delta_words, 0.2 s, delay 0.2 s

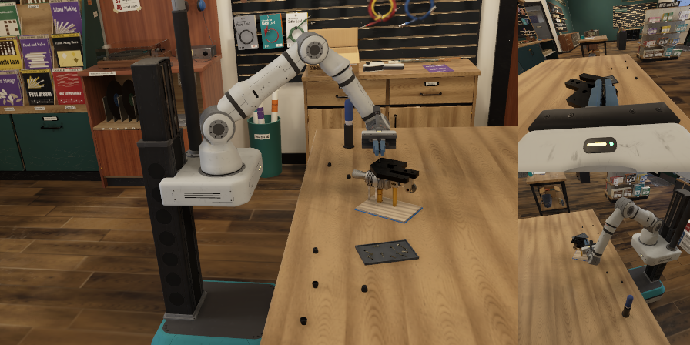R 343 578 1535, -18 7 -98, -98 -1 18, 6. Base. Camera 758, -3 38 93, 100 7 0

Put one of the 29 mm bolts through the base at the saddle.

R right 1 down 7 away 1 tipleft 2 close 6
